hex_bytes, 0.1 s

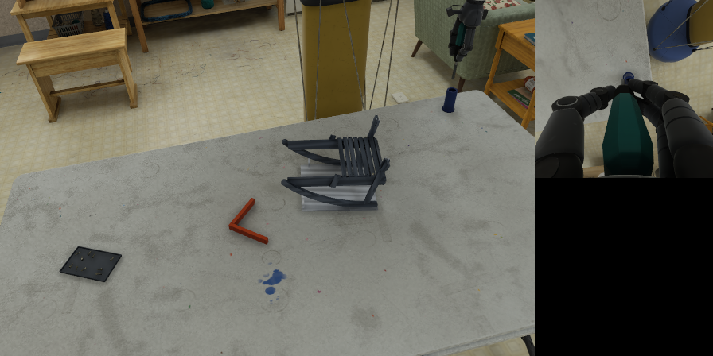R 615 791 1500, -11 99 -2, 5 3 100, 18, tips 0 -24 176, 15 16 177, -15 18 177. Base. Camera 1038, -5 66 75, 100 7 0

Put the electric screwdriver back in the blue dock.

7CE83C8377E98037FDFB3800800800800800800800800800800800800
